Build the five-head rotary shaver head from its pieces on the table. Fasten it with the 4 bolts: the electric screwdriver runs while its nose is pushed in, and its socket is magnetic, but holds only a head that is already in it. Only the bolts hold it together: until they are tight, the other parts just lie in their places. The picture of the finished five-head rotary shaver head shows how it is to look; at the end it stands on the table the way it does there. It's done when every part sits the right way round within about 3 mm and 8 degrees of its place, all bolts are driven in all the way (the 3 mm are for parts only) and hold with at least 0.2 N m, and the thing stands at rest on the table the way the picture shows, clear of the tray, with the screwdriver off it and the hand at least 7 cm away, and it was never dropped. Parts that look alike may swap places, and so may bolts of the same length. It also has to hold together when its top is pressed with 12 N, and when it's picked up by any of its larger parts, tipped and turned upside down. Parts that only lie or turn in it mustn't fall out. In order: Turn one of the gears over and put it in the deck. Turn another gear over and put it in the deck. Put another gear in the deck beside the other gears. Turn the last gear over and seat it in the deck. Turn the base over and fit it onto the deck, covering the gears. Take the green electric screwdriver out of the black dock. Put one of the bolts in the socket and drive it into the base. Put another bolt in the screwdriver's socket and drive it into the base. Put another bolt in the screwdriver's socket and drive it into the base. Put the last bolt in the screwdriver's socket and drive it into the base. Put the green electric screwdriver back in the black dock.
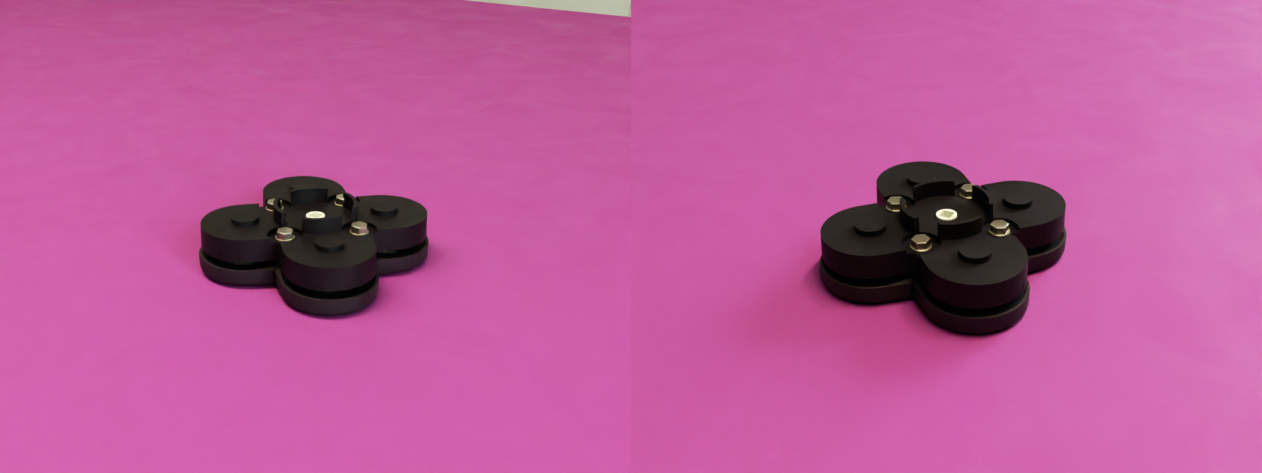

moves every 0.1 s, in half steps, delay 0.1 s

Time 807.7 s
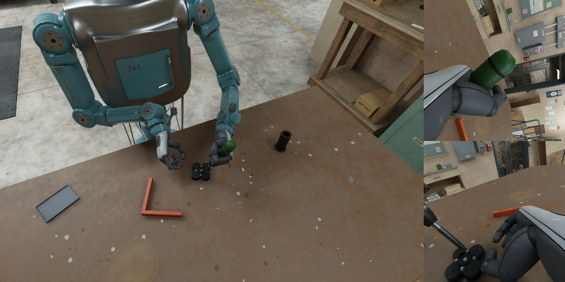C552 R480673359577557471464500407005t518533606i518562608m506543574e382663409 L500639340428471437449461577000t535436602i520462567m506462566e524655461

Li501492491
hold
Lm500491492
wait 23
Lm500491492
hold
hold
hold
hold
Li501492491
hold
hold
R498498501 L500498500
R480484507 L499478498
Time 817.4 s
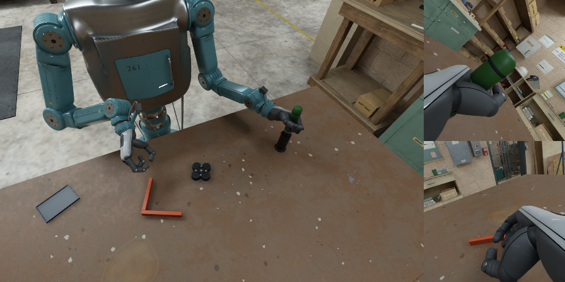C552 R455658347577557471464500407005t518533606i518562608m506543574e361658401 L576645371507499400401491493000t535436602i520462567m505462566e503662470

hold
hold
hold
hold
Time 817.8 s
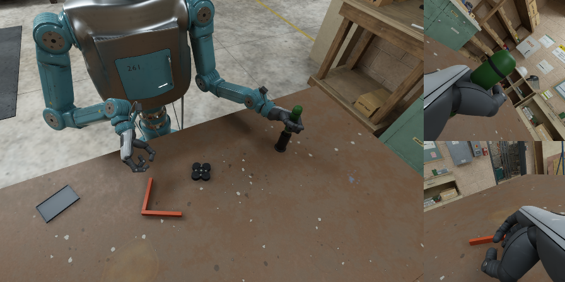C552 R455658347577557471464500407005t518533606i518562608m506543574e361658401 L576645371507499400401491493000t535436602i520462567m505462566e500663468

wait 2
L498500501500500500500
L498506501
L501510502
L501512502
L500508500
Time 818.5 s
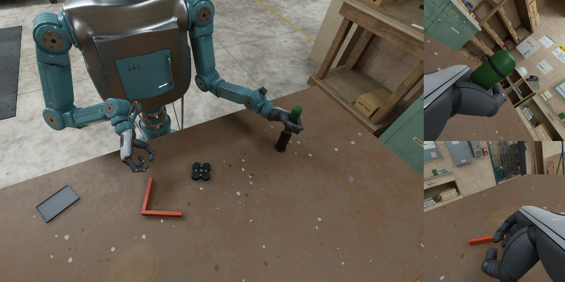C552 R455658347577557471464500407005t518533606i518562608m506543574e361658401 L576646371507498400401491493000t535436602i520462567m505462566e500663468

hold
L499502498
hold
hold
Le489502491
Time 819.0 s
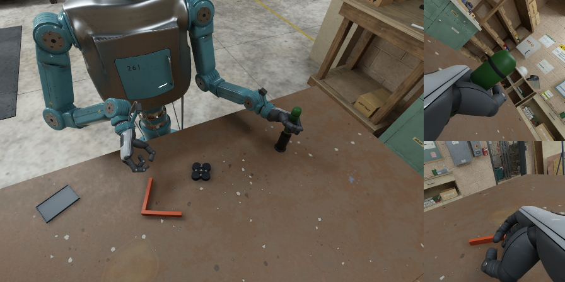C552 R455658347577557471464500407005t518533606i518562608m506543574e361658401 L576647371507499400401491493000t535436602i520462567m505462566e500663468

hold
hold
hold
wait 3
Li500498498m500498498
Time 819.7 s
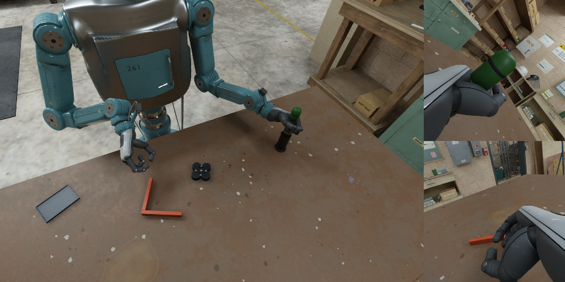C552 R455658347577557471464500407005t518533606i518562608m506543574e361658401 L576647371507499400401491493000t535436602i520462567m505462566e499663467

Lt499504504i500502508m500499501
Lt497520515i501496535m500499516
Lt494546523i502468555m499475548
Lt485562516i502438547m499445554
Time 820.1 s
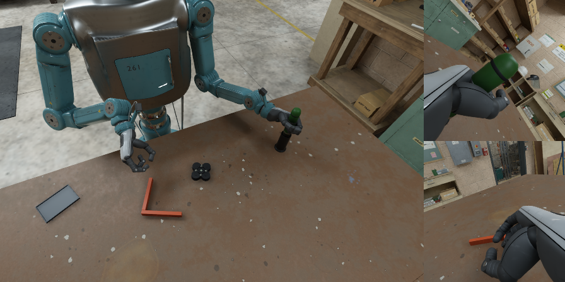C552 R455658347577557471464500407005t518533606i518562608m506543574e361658401 L576647371507500400401491493000t535449613i521465589m505463578e499663467

Lt484552505i500439521m499436537
Lt487532498i500462500m500455511
Lt493515497m500479500
hold
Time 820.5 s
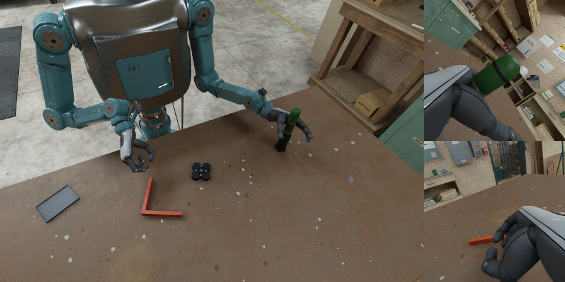C552 R455658347577557471464500407005t518533606i518562608m506543574e361658401 L576647371507499400401491493096t518509624i521397625m504398626e499663467

hold
Li500499500
hold
L499502513t500499500i500501500
L496502539t500493502i500504501m500503500
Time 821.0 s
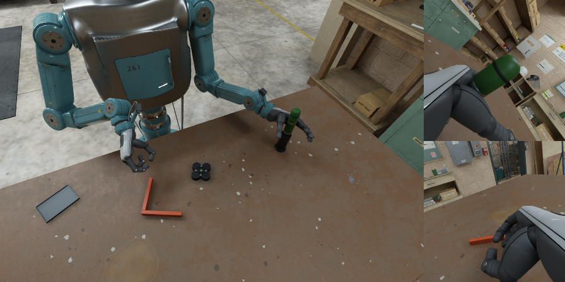C552 R455658347577557471464500407005t518533606i518562608m506543574e361658401 L576647372507499400401491493096t516512623i521396625m504394625e499663467

L497502561t500490503i500505502m500505501
L496500571t499501500i500496499m500501500
L496500571m500498500
L495500572t500506498i500495498
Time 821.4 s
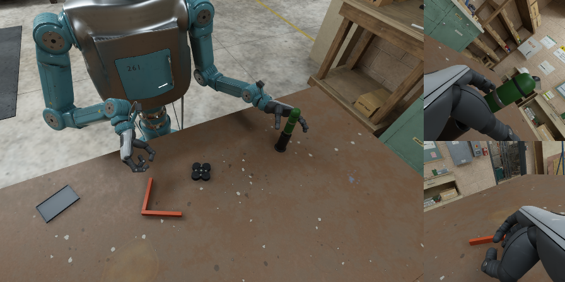C552 R455658347577557471464500407005t518533606i518562608m506543574e361658401 L575647385507499400401491493095t515507625i521398626m504397626e498663478

L493500571t500504499i500497499m500498500
L494500568
L495500552
L497502527
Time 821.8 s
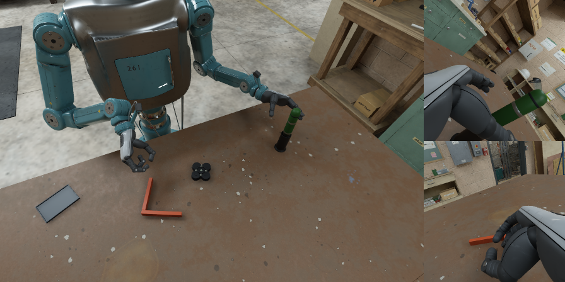C552 R455658347577557471464500407005t518533606i518562608m506543574e361658401 L574647399507499400401491493096t515512623i521394624m504394626e496659494

hold
L500500500
hold
hold
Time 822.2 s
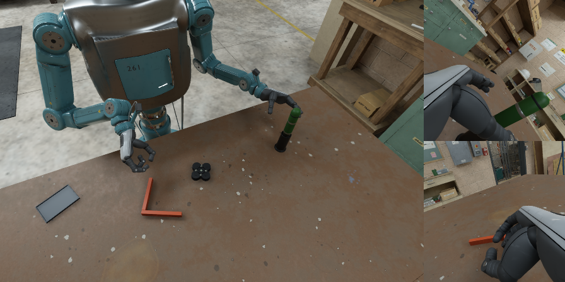C552 R455658347577557471464500407005t518533606i518562608m506543574e361658401 L574647401507499400401491493096t515513623i521394624m504394626e496658498

hold
hold
hold
hold
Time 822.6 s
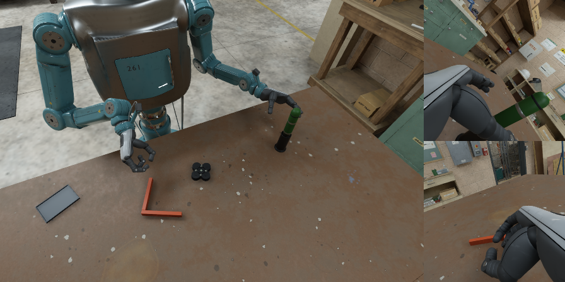C552 R455658347577557471464500407005t518533606i518562608m506543574e361658401 L574648401507499400401491493096t515513623i521394624m504394626e496658498

hold
hold
hold
hold
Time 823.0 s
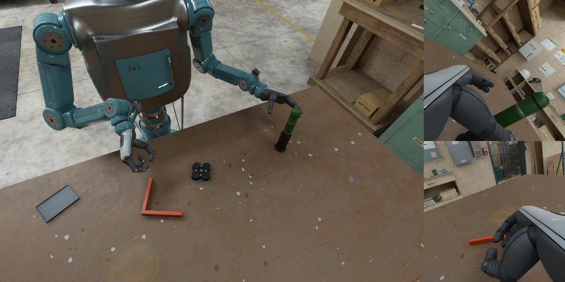C552 R455658347577557471464500407005t518533606i518562608m506543574e361658401 L574648401507499400401491493096t515513623i521394624m504394626e496658498

done
